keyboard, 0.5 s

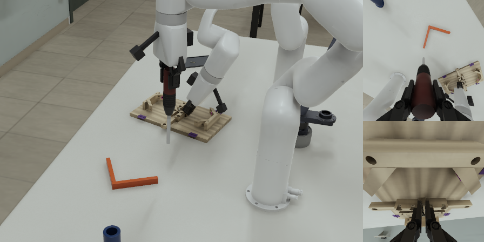R 62 840 1508, -40 89 19, -49 -4 -87, 6. L -8 561 1166, 1 100 0, -50 0 87, 34. Camera 896, 2 51 86, 100 -4 0

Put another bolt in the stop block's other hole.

R> a2 f1 w2 j1 x1 L> x34
